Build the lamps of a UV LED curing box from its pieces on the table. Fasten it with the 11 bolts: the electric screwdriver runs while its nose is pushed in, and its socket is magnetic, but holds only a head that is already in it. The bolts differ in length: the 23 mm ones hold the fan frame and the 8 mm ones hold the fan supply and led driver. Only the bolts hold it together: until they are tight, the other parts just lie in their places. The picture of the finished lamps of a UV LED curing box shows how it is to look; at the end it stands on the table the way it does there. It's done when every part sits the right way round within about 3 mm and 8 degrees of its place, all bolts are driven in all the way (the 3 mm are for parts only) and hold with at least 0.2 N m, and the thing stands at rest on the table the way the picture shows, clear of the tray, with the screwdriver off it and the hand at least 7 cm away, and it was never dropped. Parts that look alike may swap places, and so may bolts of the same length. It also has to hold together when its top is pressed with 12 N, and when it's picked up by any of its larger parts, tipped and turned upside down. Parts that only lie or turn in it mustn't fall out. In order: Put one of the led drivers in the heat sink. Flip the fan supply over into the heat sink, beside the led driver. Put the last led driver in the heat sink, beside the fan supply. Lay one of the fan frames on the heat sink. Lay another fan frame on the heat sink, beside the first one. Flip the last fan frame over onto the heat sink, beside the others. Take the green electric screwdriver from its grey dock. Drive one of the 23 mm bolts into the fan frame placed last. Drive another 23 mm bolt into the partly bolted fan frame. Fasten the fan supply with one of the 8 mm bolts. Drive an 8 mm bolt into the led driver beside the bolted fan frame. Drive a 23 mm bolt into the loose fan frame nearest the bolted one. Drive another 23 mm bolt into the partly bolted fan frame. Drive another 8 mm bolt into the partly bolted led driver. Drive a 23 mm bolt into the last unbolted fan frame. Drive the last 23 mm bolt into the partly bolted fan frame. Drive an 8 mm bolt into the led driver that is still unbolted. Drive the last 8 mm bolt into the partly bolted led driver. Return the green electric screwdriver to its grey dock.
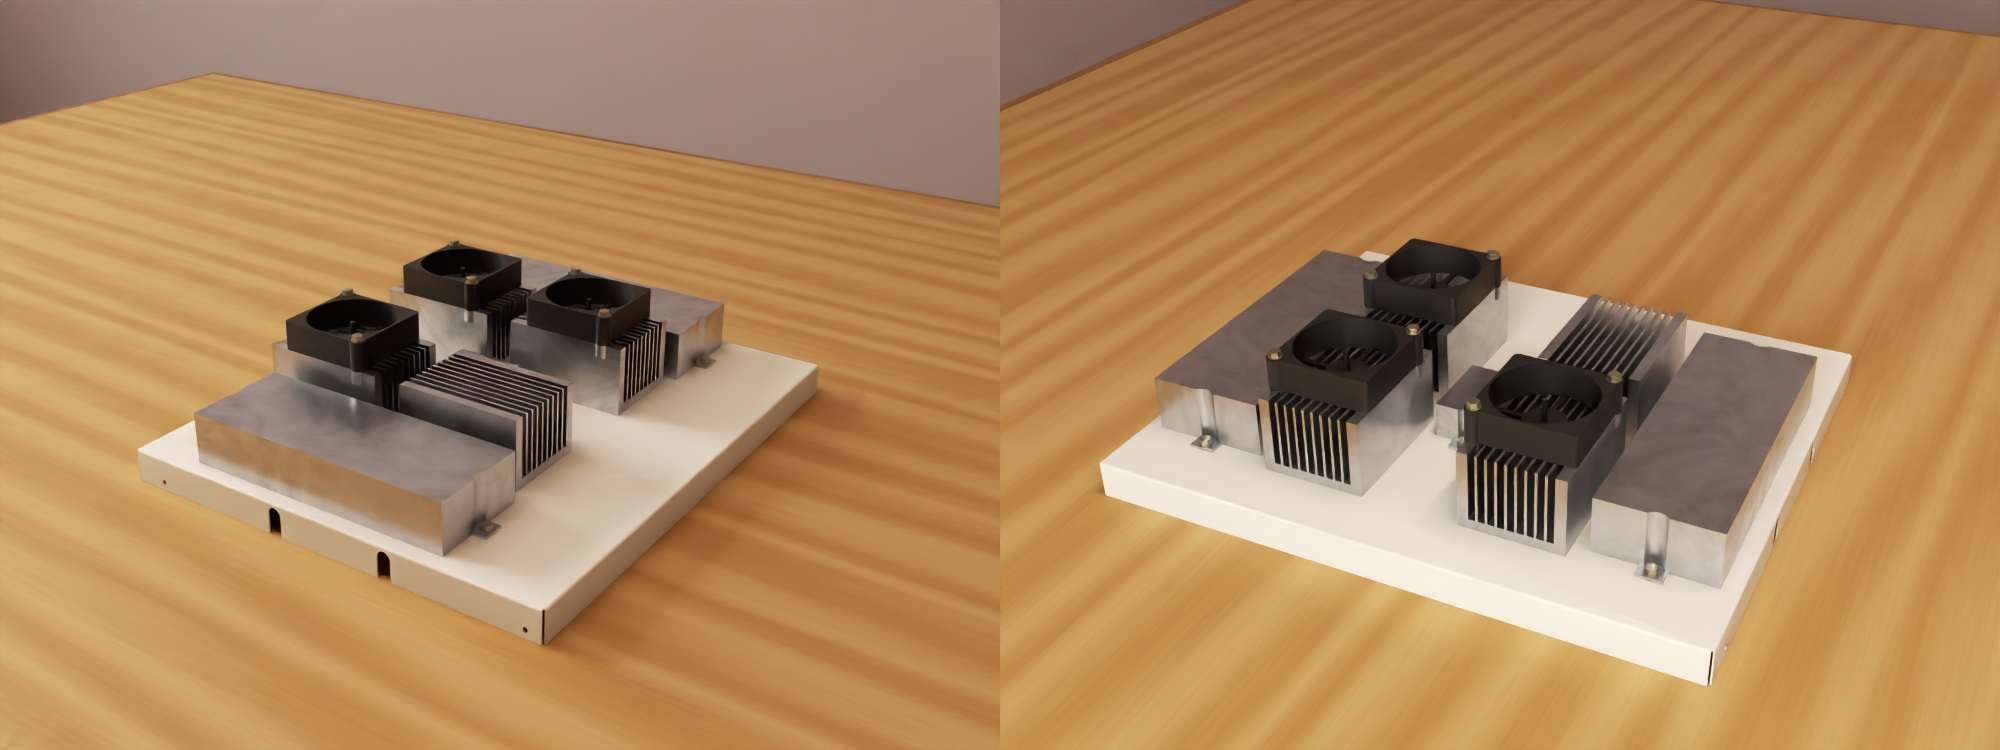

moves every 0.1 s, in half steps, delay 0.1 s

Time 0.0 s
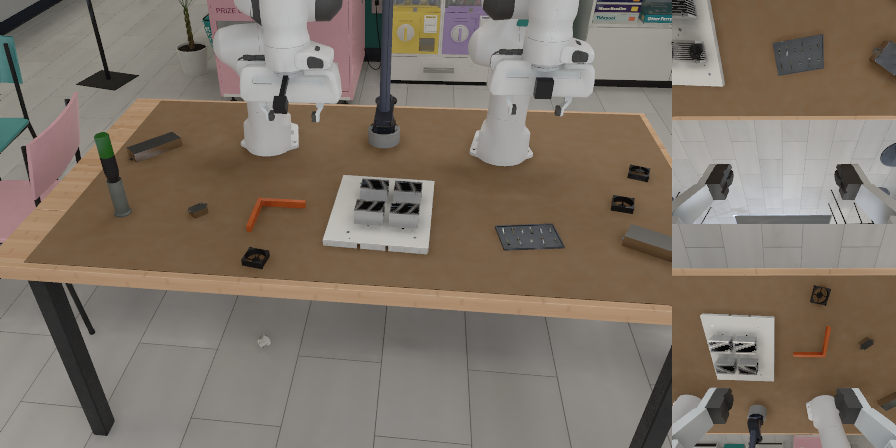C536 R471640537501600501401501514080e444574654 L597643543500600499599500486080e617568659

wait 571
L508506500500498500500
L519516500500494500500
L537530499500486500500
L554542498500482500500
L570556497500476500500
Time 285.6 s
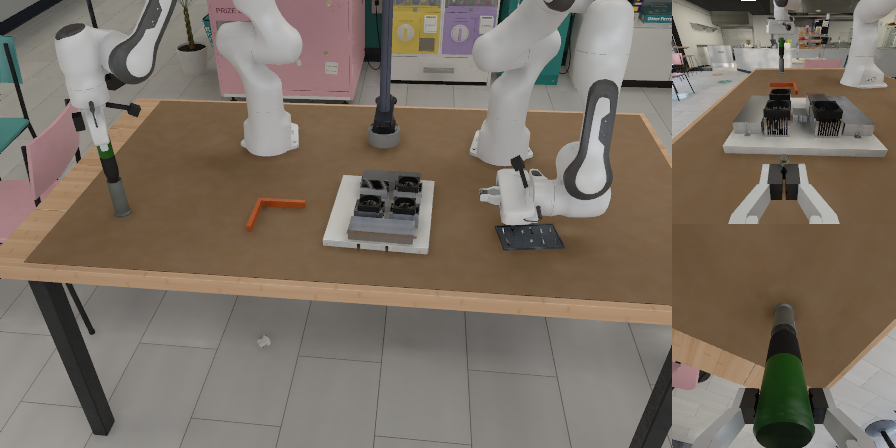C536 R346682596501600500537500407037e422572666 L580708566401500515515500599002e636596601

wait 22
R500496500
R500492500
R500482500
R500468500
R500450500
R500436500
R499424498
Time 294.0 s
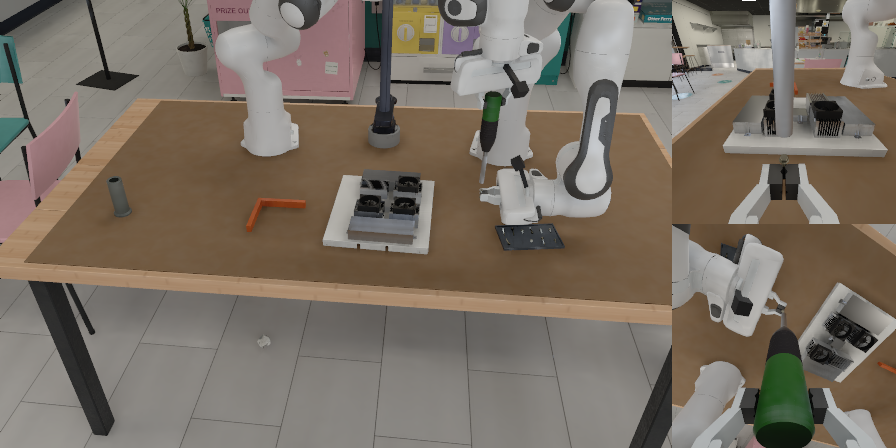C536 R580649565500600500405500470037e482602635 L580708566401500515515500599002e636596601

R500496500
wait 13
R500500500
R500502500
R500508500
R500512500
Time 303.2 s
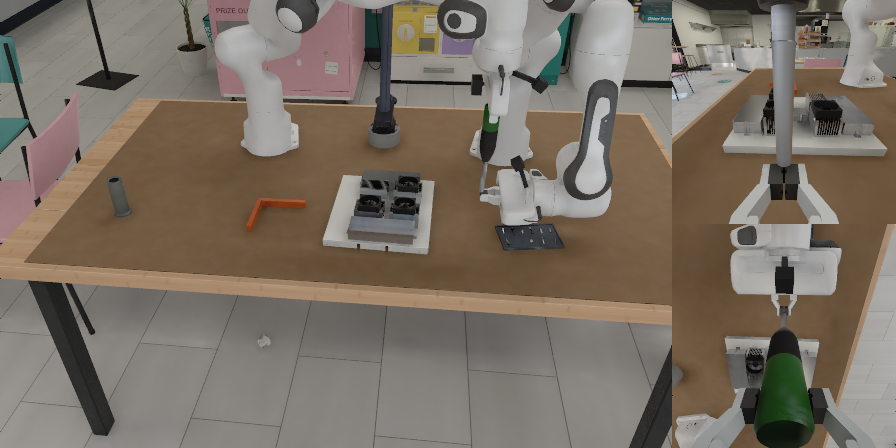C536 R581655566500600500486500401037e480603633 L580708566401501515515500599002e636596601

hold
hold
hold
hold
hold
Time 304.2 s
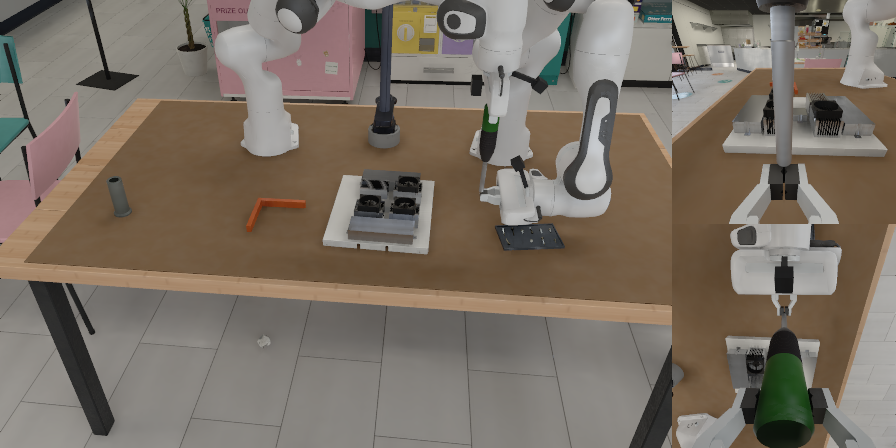C536 R581655566501600501486501401037e480603633 L580708566401501515515500599002e636596601

hold
hold
hold
hold
L500498500500500500513
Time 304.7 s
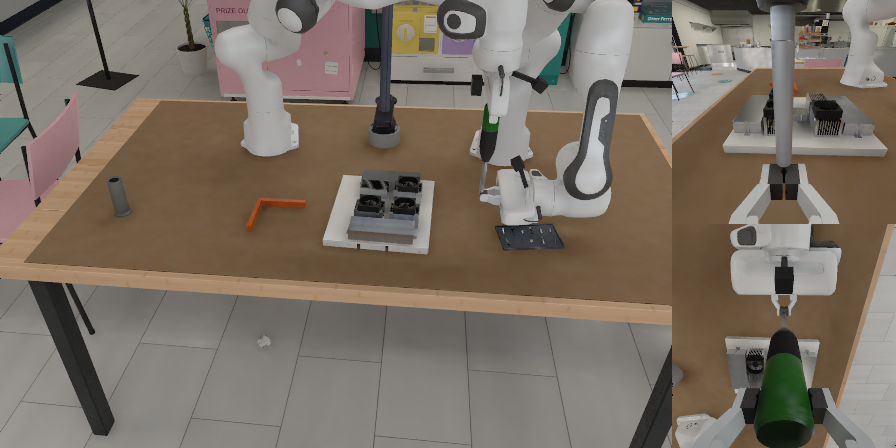C536 R581655566501600501486501401036e480603633 L580708566401501515515500599001e636596601

hold
hold
hold
hold
hold
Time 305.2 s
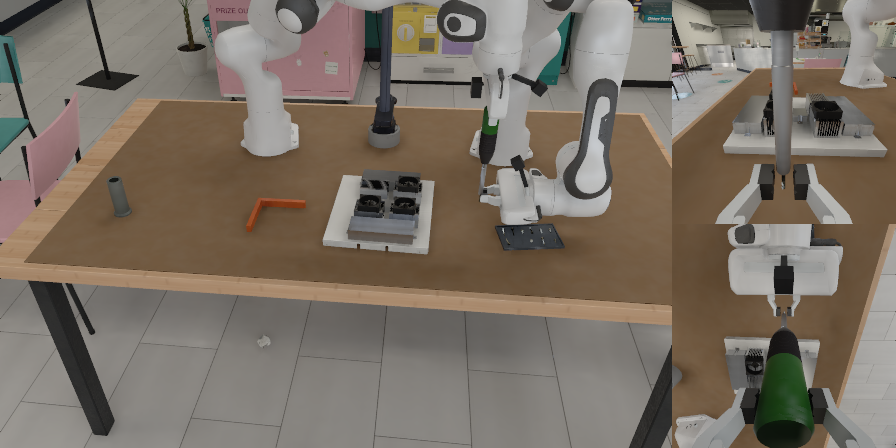C536 R581657566500600500486500401037e480603633 L580708566401501515515500599014e636595602

hold
hold
hold
R500494500 L504500499
R500492500 L510500499
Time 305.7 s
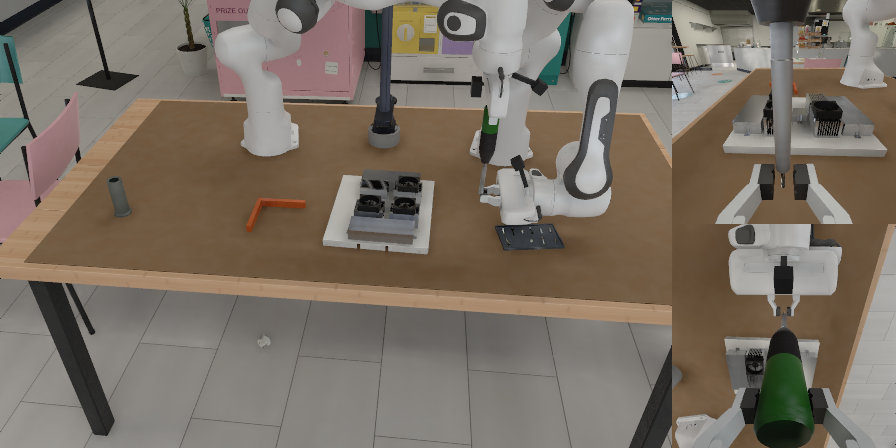C536 R581656566500600500486500401037e480603633 L580708566401501515515500599014e636596602

R494488506 L520500498
R481486514 L530500495497500499500
R464484526 L532502494492500494500
R449486539 L528504496486502488497
R434490552 L520506498480502483500
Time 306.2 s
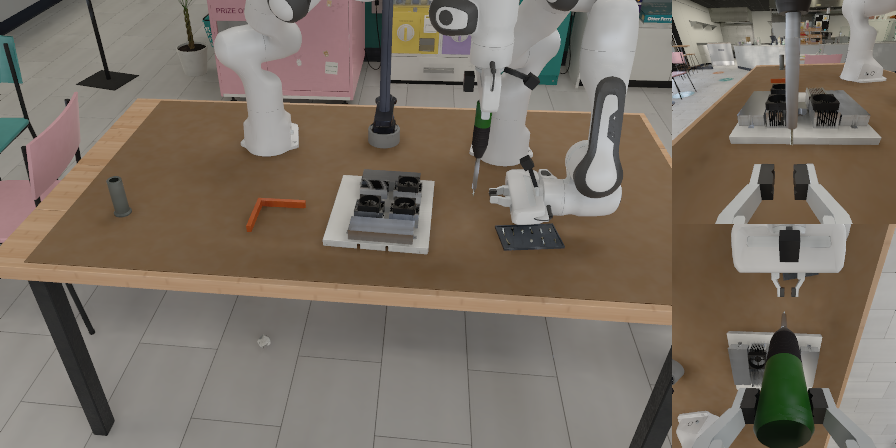C536 R576654570501600500486500401037e476597635 L586708565401504515515504599014e637595602

R426494559 L513506496475502480500
R419498563 L508506498472504477500
R417500563 L505506496470506476500
R417500563 L507506496471506475500
R418500561 L507508496471508475500
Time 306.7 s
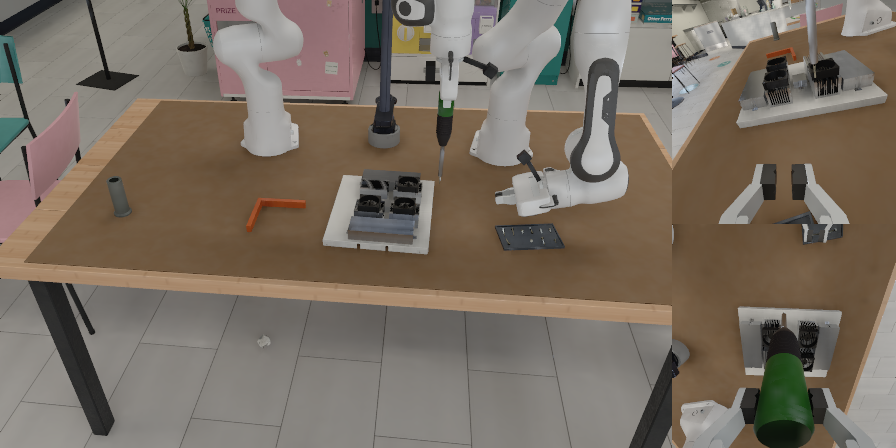C536 R556654585501600500486500401037e460579651 L589710564404526515521524595011e633589608

R422500560 L508508498471510475500
R424502557 L510508497471510475500
R436504549 L509506495473510475500
R451506536 L507506496473512475500
R469506522 L506506494473514475500
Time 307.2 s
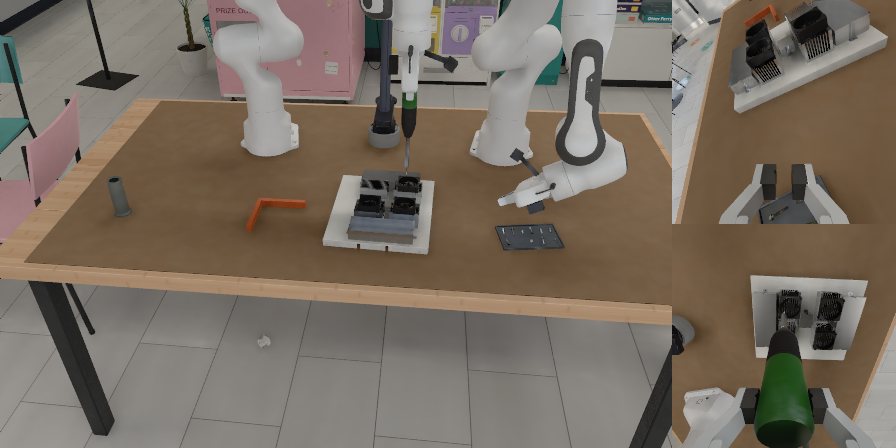C536 R537655600501600500486500401037e453570678 L592712563414549513536541584011e628583614

R487506512 L506508494475514474500
L508508493475516474500
L509506495478516475500
L509504495478518475500
R500498500 L509506495478518475500
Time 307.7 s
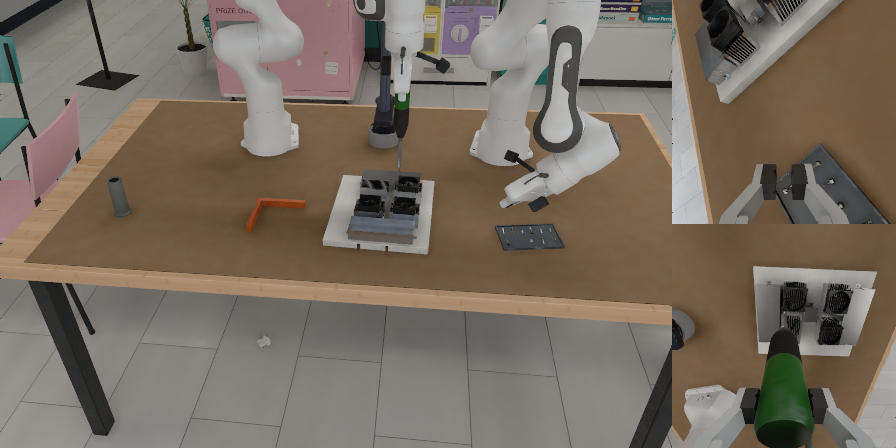C536 R534657602500600500486500401037e452570683 L594713561429569511557548567011e623579620

L508506493478520475500
L509508495480520475500
L509506495482520474500
L509508495483522474500
L507508496483522474500
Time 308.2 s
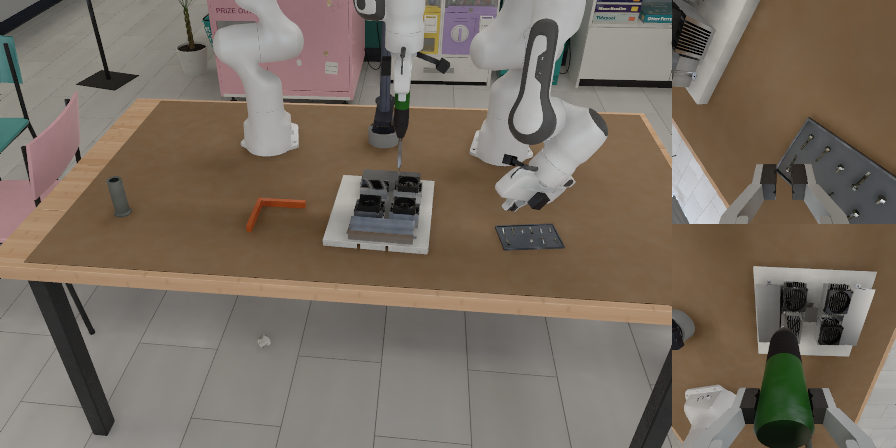C536 R534657602500600500486500401037e452570683 L597715560448585508578544545011e618577623

L508508498483524474500
L507506496485524473500
L507504496485524473500
L508506498488524474500
L510506499490524474500
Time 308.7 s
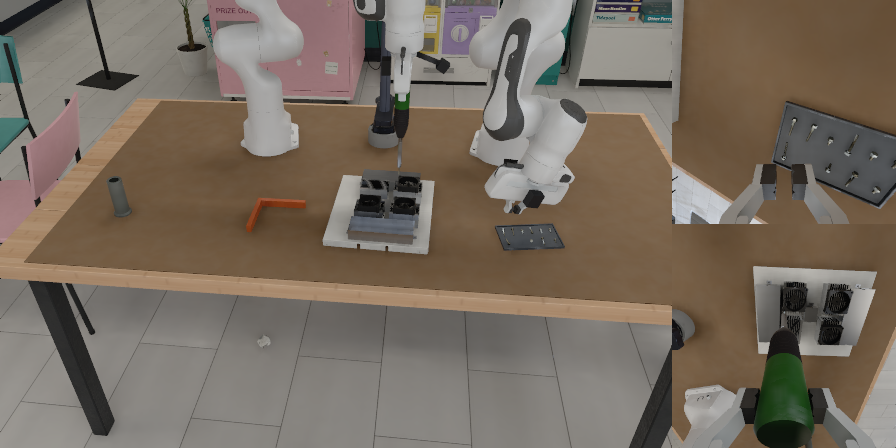C536 R534657602500600500486500401037e452570683 L599716559471596505594528520011e615576625

L511506501490524474500
L509506501492526473500
L507510502492524475500
L507516502493520479500
L507522502495514485500
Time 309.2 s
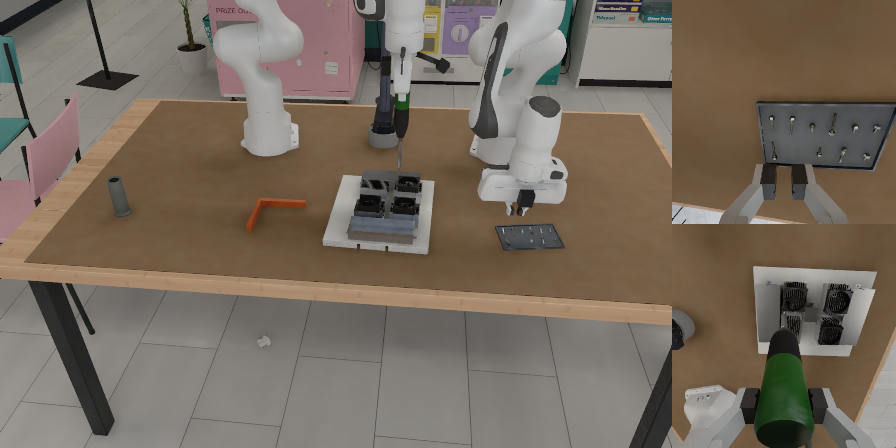C536 R534657602500600500486500401037e452570683 L601718559494600501600506497011e612576625

L504526499497510490500
L502526499
L500520500
L501512502
hold
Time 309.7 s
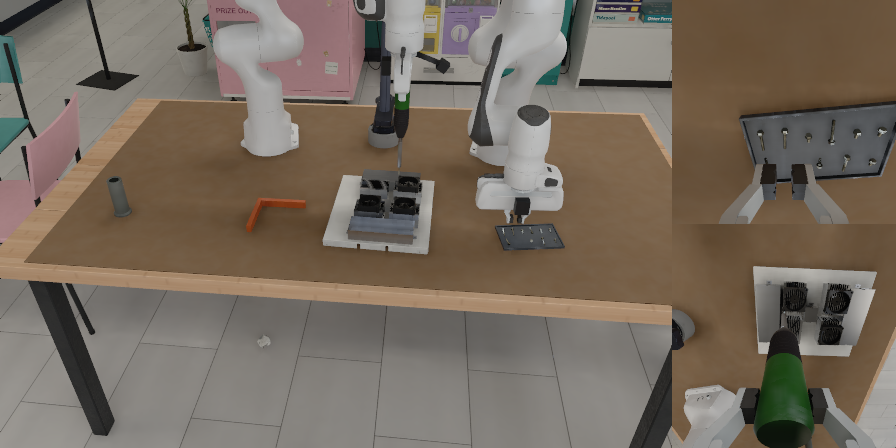C536 R534657602500600500486500401037e452570683 L601724559500600500600500491011e610579620

hold
hold
hold
hold
hold
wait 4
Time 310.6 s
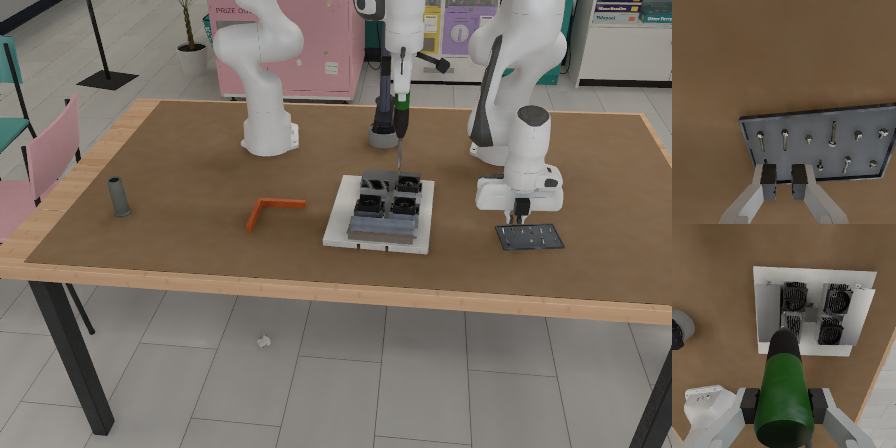C536 R534657602500600500486500401037e452570683 L601724559500600499600500491011e610579619

hold
hold
hold
hold
hold
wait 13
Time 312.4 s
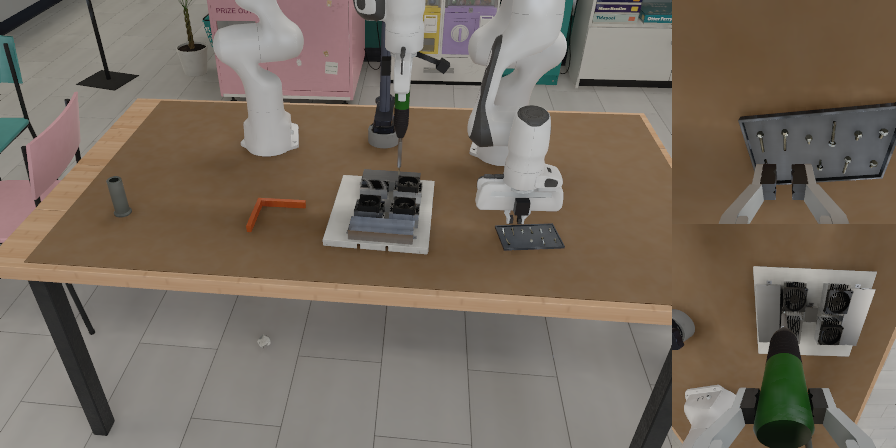C536 R534657602500600500486500401037e452570683 L601724559500600499600500491011e610579619

hold
hold
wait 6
R502500499
R505502496
R505504496
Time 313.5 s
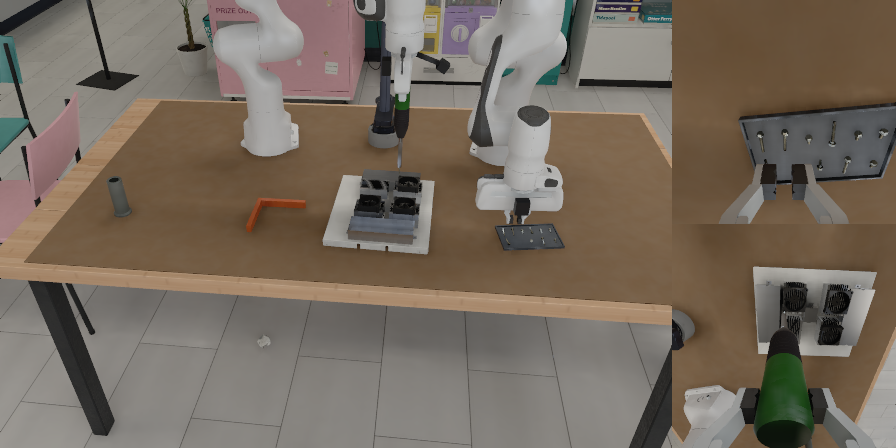C536 R535657602500600500486500401037e452570683 L601724559500600499600500491011e610579619

hold
hold
hold
hold
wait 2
R501496502
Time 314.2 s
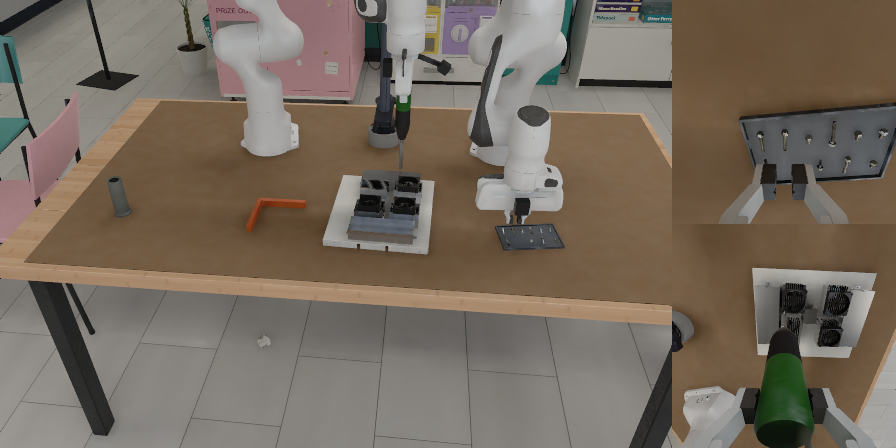C536 R535658601500600500486500401037e452570681 L601724559500600499600500491011e610579619

R503496501
hold
hold
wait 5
R500498500
hold
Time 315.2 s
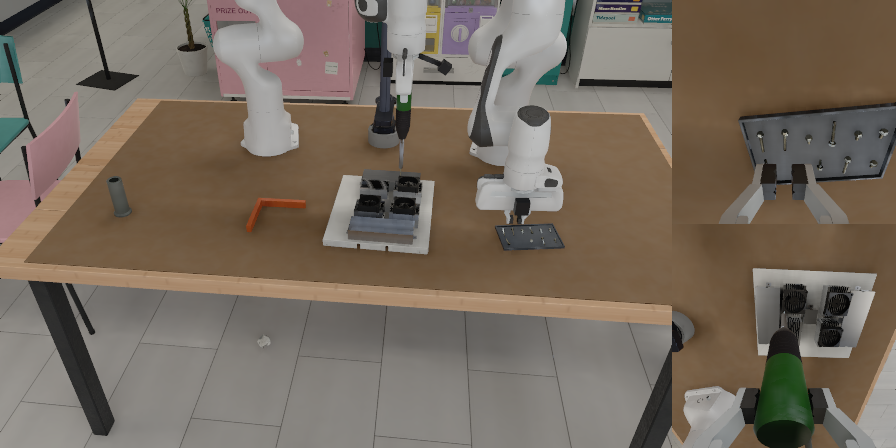C536 R535658602500600500486500401037e452570681 L601724559500600499600500491011e610579619

hold
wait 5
R498498501
hold
hold
hold
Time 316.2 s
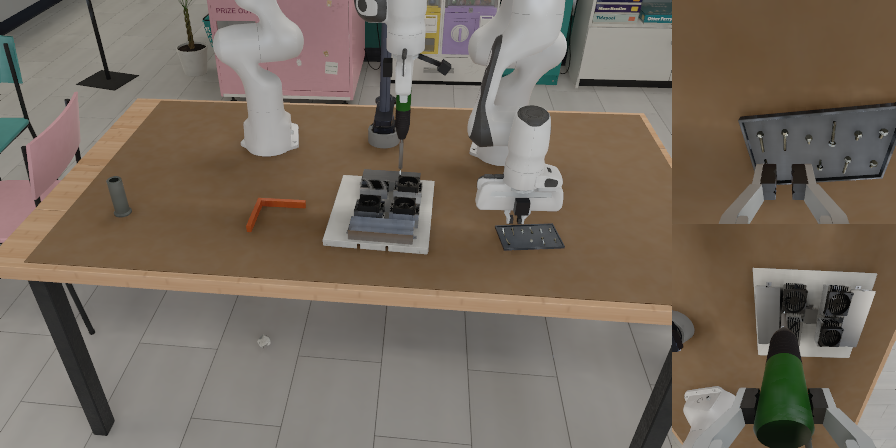C536 R535658602500600500486500401037e452570681 L601724559500600499600500491011e610579619

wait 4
R500500500
R500502500
R500504500
R500504500
R500504500
R500504500
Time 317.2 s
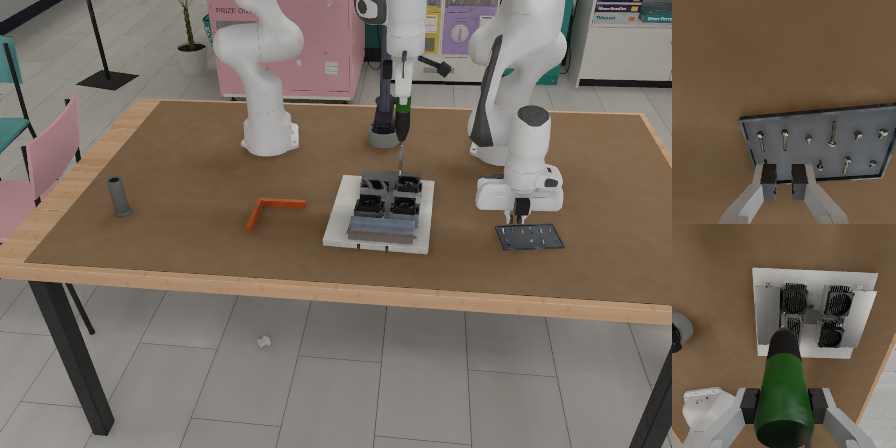C536 R535659602500600500486500401037e452570681 L601724559500600499600500491011e610579619

R500502500
R500502500
R502502499
R500504500
R500504500
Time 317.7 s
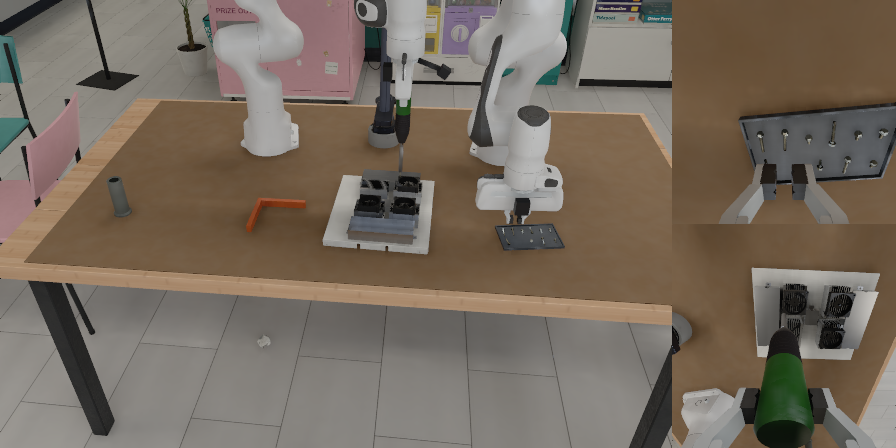C536 R535661602500600500486500401037e453570680 L601724559500600499600500491011e610579619

hold
hold
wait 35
R500498500 L500506500
R500500500 L500512500
L501522502
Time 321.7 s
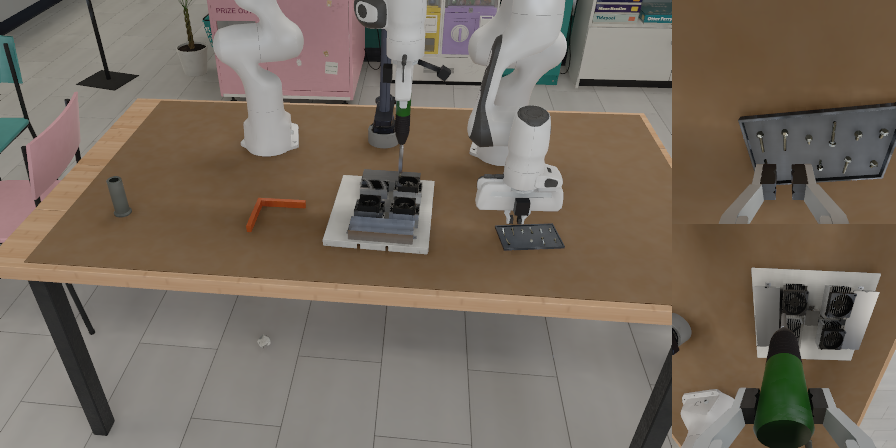C536 R535661602500600500486500401037e453570680 L601725559500600499600500491011e610580619

R501500502 L501526502
R501500502 L501528502
R500500500 L500524500
L500516500
L500510500
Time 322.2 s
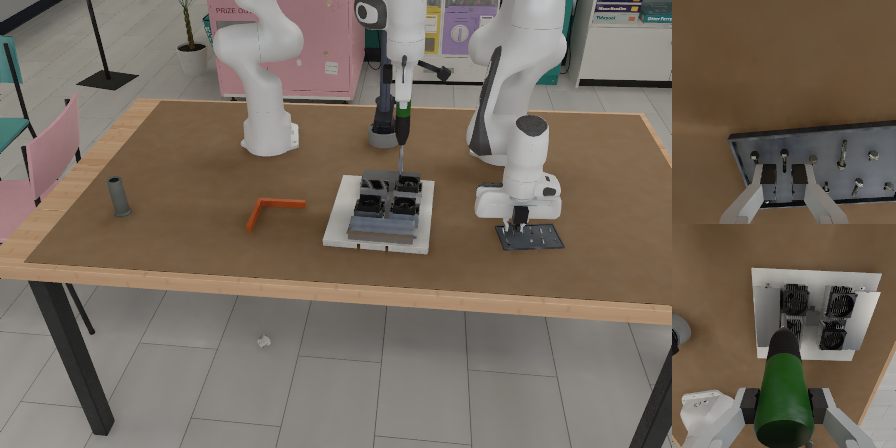C536 R535662602500600500486500401037e453570680 L602731559500600500600500491011e609583613

R500498500
L502502499
hold
hold
hold
